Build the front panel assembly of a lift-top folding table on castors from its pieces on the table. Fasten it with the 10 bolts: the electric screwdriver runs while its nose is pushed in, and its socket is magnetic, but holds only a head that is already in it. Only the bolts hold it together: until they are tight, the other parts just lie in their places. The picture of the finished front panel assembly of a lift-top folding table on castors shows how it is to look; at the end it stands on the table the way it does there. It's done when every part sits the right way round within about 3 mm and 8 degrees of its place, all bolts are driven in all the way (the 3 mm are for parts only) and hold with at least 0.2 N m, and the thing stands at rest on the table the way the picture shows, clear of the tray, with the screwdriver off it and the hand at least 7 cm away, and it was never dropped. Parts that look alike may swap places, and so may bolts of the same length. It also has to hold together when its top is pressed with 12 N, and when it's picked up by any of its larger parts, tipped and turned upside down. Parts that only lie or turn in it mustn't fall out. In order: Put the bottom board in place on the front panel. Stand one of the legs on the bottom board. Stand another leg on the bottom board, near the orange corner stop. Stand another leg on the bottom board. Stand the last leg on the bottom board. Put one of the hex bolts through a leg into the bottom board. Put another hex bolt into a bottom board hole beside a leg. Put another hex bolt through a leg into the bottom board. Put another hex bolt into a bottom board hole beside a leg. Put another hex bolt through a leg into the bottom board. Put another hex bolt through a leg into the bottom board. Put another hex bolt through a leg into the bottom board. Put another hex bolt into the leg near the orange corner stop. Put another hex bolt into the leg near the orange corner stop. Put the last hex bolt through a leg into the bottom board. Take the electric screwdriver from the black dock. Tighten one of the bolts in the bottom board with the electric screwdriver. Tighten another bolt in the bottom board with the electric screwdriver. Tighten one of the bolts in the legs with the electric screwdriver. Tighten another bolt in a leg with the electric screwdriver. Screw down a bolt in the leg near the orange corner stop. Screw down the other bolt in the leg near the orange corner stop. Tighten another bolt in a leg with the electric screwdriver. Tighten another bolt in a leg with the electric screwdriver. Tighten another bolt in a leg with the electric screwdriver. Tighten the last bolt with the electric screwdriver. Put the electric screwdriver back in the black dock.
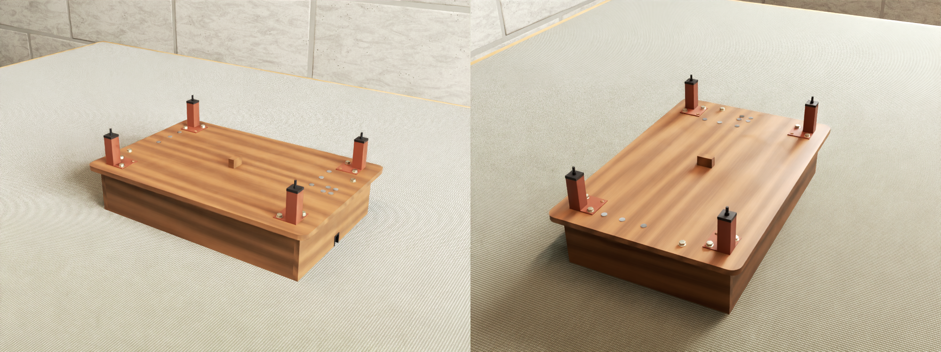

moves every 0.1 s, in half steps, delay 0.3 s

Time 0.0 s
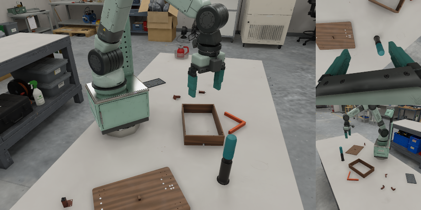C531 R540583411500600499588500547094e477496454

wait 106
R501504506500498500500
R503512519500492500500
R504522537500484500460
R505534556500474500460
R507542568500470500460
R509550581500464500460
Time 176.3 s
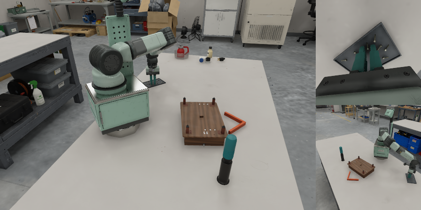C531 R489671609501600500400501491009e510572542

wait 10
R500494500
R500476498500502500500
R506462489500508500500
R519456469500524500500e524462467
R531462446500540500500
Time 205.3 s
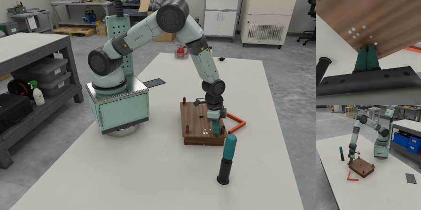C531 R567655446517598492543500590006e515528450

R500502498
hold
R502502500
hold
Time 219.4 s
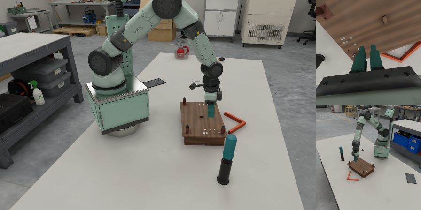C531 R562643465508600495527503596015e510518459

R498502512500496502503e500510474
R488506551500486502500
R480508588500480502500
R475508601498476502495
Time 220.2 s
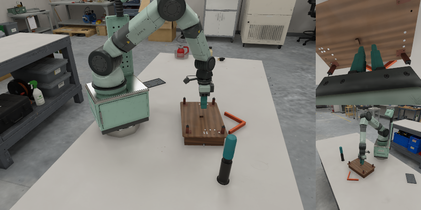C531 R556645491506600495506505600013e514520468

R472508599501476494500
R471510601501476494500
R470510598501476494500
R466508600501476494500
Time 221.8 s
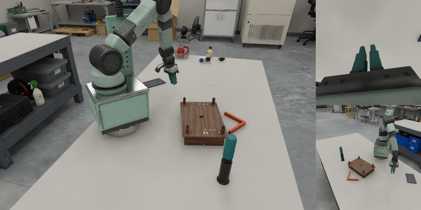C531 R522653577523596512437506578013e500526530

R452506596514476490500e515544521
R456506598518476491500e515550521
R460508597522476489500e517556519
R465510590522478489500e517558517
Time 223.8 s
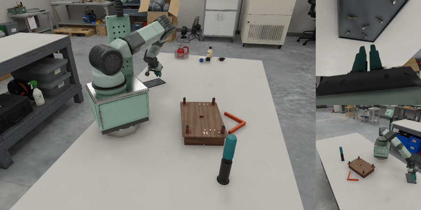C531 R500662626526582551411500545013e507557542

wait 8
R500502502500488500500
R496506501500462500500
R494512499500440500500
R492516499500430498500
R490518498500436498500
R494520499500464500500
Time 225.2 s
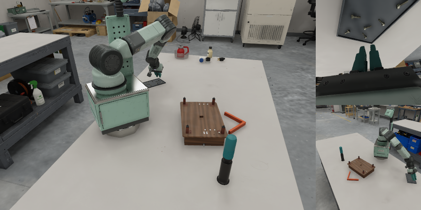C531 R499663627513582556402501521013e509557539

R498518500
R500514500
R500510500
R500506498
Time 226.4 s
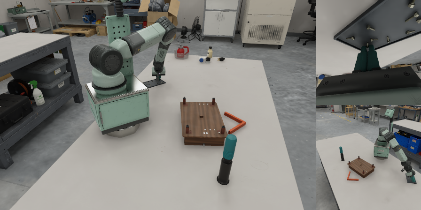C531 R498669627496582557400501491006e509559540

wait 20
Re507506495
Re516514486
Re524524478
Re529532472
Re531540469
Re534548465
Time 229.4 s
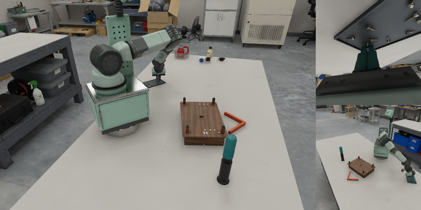C531 R498669627496582557400502491006e517569532

R516458454476524496500
R524472427470538495500
R532494404468550495500
R538506393477556494500
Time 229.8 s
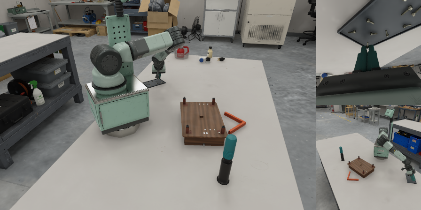C531 R499662623500585552400502497006e519563529

R538506391487558494500
R537504395495556491500
R537504395498558489500
R537504395498558489500
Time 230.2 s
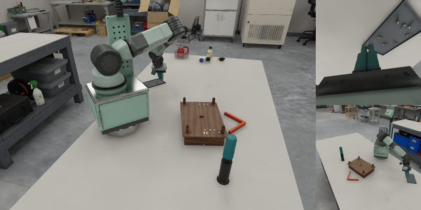C531 R506660602519593532406508533006e520554524

R537504397497556491500
R535504396499556492500
R530504402504554490500
R527504409512552490500
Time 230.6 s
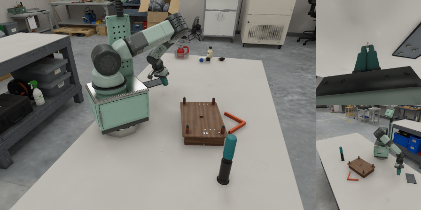C531 R514661579537591518430515569006e523552516

R525506421518546489500
R522508439520536489500e527534446
R520514451522530487500
R514522466518520489500
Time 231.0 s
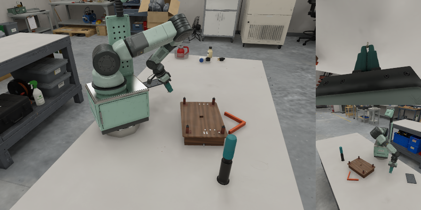C531 R520662560547588507460514590006e526552509

R507530481511510494500
R504528490505506497500
R501522494
R500512498
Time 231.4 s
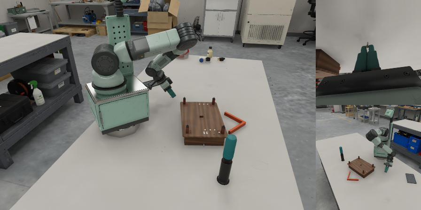C531 R524666549556582509483501598006e531562499

R500506500
hold
hold
hold
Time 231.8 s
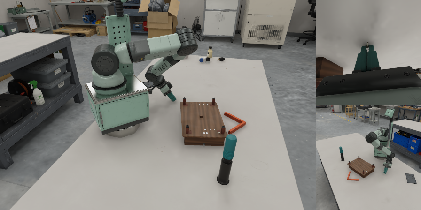C531 R524670548557582509484500599006e532565499

hold
hold
R500500500500500500515
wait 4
R500496500498500510500
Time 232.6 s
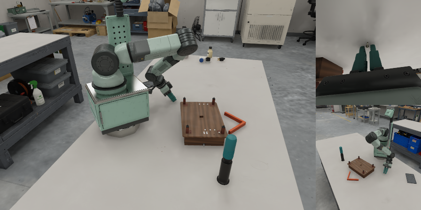C531 R524670548557582509484500599021e532566500

R498492500496502522500
R496492499495504534500
R494490499493504543500
R492490499494504552500
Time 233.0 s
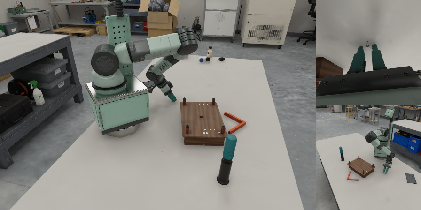C531 R524669547553585508485500599021e532564498

R492492499493504558500e501482456
R494494501492504560500
R491496503494504560500e511540457
R491498503494504560500
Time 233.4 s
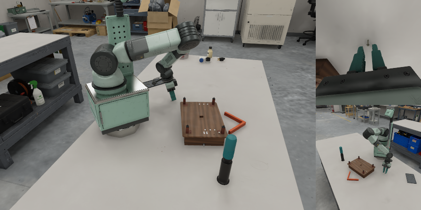C531 R523667547516599501488501599021e532556487

R492498501494504560500e513582470
R494498499494504562500
R494500499494504560500
R494502499496504560500
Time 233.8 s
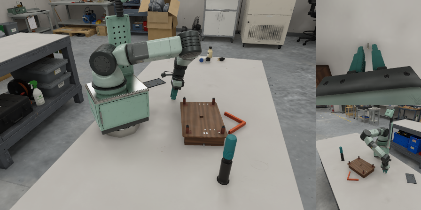C531 R521666548470595497491500600021e534568479

R496504499497504558500e492594523
R498504500497504556500
R498506500496504552500
R498506500497502544500
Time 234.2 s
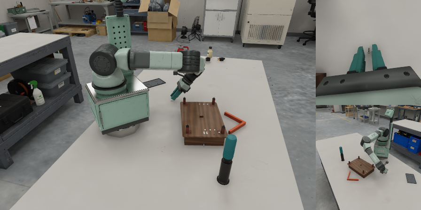C531 R521666547436576496494500600021e535582480

R500506500498502536500e482544550
R500504500498502526500
R500502500498500514500
R500502500499500508500e495506519
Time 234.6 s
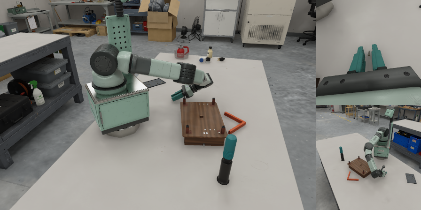C531 R521667547410544498497500600021e531602492

R502502500499500506500
Re498496512
hold
R500500500500500500500
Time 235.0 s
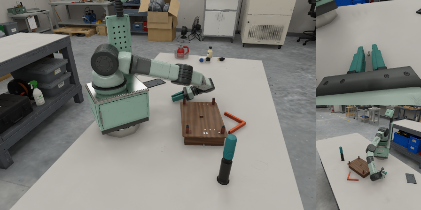C531 R521668547407537498498500600021e529604496

hold
R500500500
hold
hold
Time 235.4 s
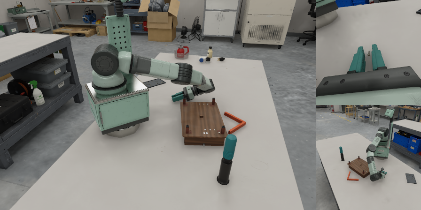C531 R521668547407536498498500600021e529604497

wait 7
R498500500500504500500
R498500500500510500500
R498502500500514500500
R496504499500514500500
hold
R500504498
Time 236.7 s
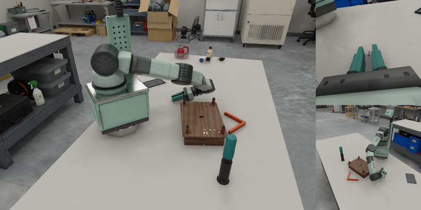C531 R521668547407536503503500600021e530603493

hold
R500504500
hold
R500500500
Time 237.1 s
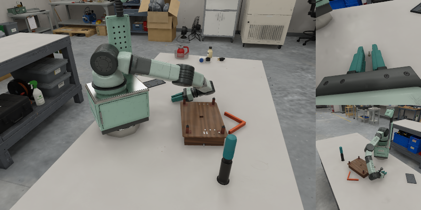C531 R520669547407536507508500600021e530603491

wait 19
R500500500500500500479
hold
hold
hold
hold
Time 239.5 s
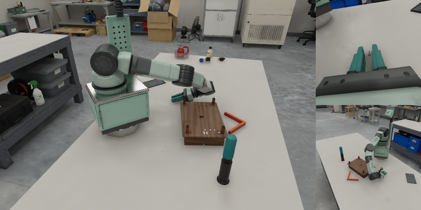C531 R520669547407536507507500600021e530603491

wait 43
R500494500
R500478498
R507458495500502498500
R519442485499506492500
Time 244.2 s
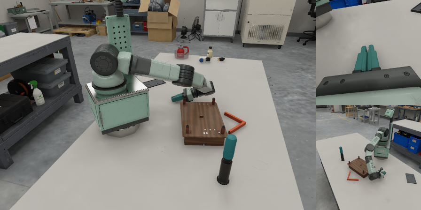C531 R520668547407536507507500600006e530603491

R533436471498510486500
R550442455498516477500
R560454443494522473500e506424414
R566464430493526468500
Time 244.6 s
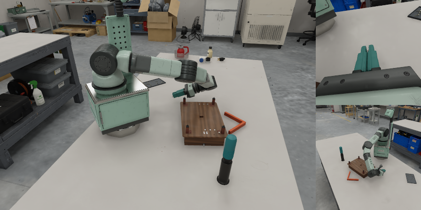C531 R524657543410542511512500599006e534591482

R565478422492526464500
R560488417488526464500e480424412
R555494412486528463500
R554496407484528463500
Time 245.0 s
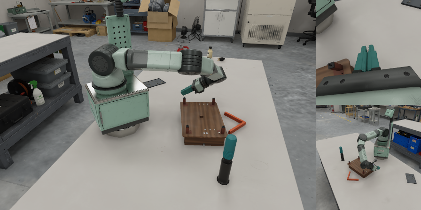C531 R536649531423560522528500596006e534578467

R550496405481528465500e462428433
R547494398479530464500
R543492398479528466500
R539488399477528470500e457428467
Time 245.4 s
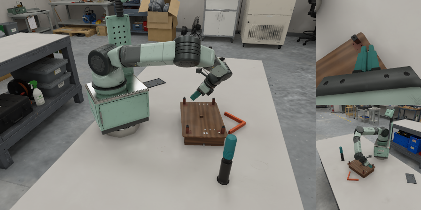C531 R549648508452584527550501587006e526557445

R537484399475528470500
R532482394472528471500
R526484391472528473500e460434498
R518488391470526475500
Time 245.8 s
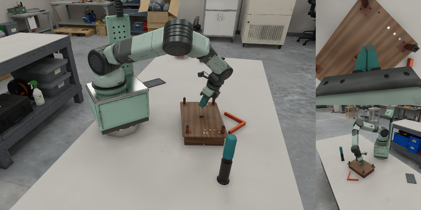C531 R557646488477595520566500575006e518545438

R511492392469526477500
R502500401473524479500e481460519
R496514412476520484500
R498530437483512491500
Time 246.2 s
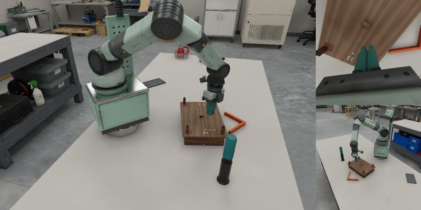C531 R562643461501600498582500557006e508527439

R502538460489508494500
R502534478
R501524492
R501514496
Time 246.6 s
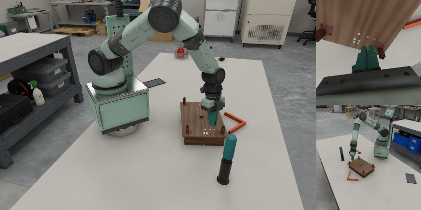C531 R562647447508599486587500548006e508525441

R500506500
R500502500
R500502500
hold
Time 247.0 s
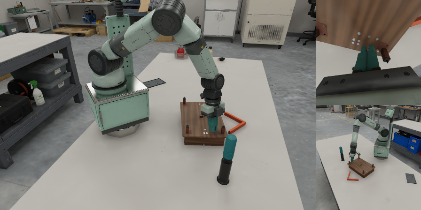C531 R562652445509598484588500547006e511528442

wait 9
R500502500
R498504500
R498506500
hold
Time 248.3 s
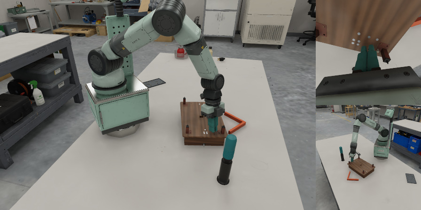C531 R562652445509598484588500547006e511528442

R500504500
hold
R500502500
R500502500
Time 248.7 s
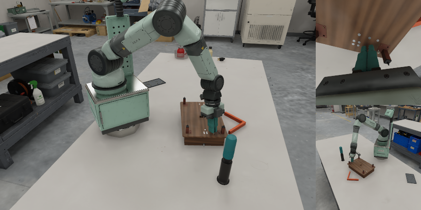C531 R562653445509598484588500547006e512528442

R500504500
hold
R500500500
hold
hold
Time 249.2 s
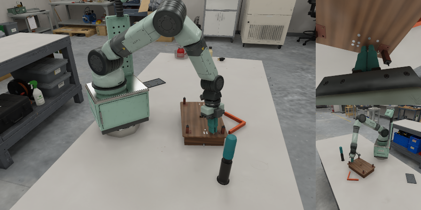C531 R562653445509598484588500547006e512529442

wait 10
R500502500
hold
R498504500
hold
R498504498
hold
hold
hold
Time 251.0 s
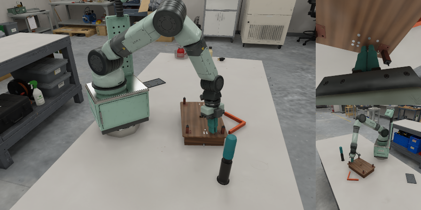C531 R562653445509598484588500548006e512529442

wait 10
Re518482566
hold
hold
hold
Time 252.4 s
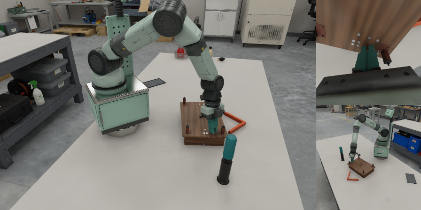C531 R562653445509598484588500547006e512529442

hold
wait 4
R498502502
hold
hold
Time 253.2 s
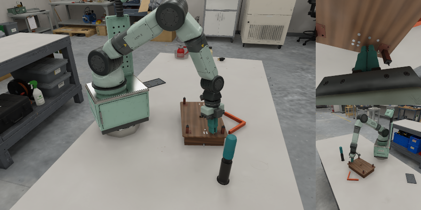C531 R562653445509598484588500548006e514526451

hold
R498504502
hold
R498502502
R498502500
hold
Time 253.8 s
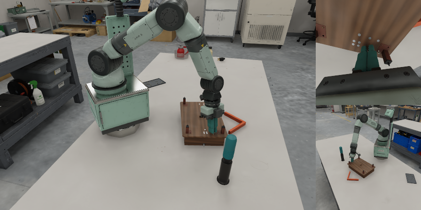C531 R562653445509598484588500548006e514526451

R500504498
hold
R502502498
R502502500
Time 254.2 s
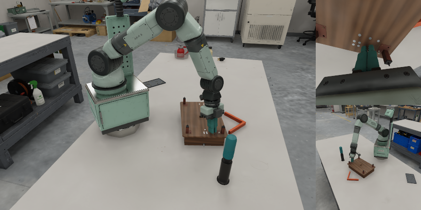C531 R562653445509598484588500548006e514526451

hold
R500502502
hold
hold
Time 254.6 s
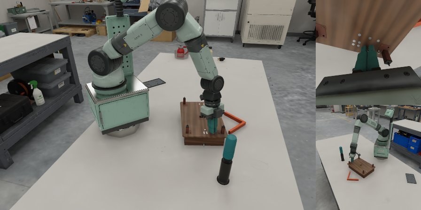C531 R562653445509598484588500547006e514526450

R500502500
hold
hold
hold
R500504500
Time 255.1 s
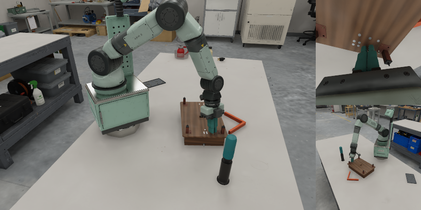C531 R562653445509598484588500548006e514526451

hold
hold
hold
hold
Re520492576
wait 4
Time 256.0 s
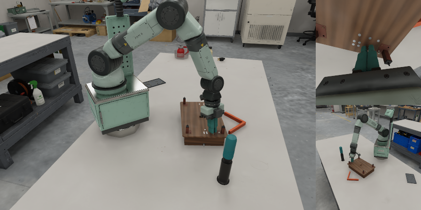C531 R562653445509598484588500548006e516525460

hold
hold
R500502500
hold
